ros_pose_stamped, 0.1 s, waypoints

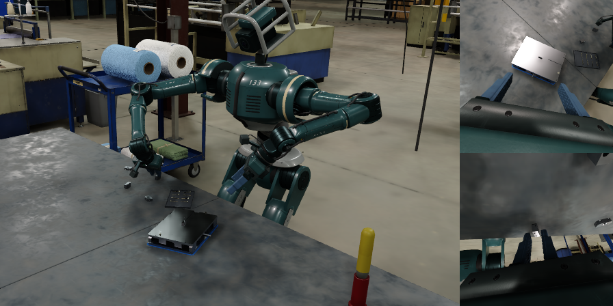R 347 -260 36, -58 -28 -77, 44 -90 0, 20. L 475 299 209, 39 -54 -74, -81 -58 0, 90. Base. Camera 1499 1239 816, -68 -64 -34, -69 72 3
right_pose: {position: {x: 0.3473, y: -0.2605, z: 0.0356}, orientation: {x: 0.916, y: 0.212, z: -0.333, w: 0.077}}
right_gripper: {position: 0.0201}
left_pose: {position: {x: 0.4754, y: 0.2986, z: 0.2090}, orientation: {x: 0.830, y: -0.428, z: 0.318, w: 0.163}}
left_gripper: {position: 0.0900}
base: {forward: 0.0000, left: 0.0000, turn_left: 0.000}

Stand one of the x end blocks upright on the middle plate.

right_pose: {position: {x: 0.3435, y: -0.2626, z: 0.0260}, orientation: {x: 0.915, y: 0.214, z: -0.333, w: 0.079}}
left_pose: {position: {x: 0.4743, y: 0.2989, z: 0.2097}, orientation: {x: 0.832, y: -0.425, z: 0.317, w: 0.165}}
base: {forward: 0.0001, left: -0.0003, turn_left: 0.000}
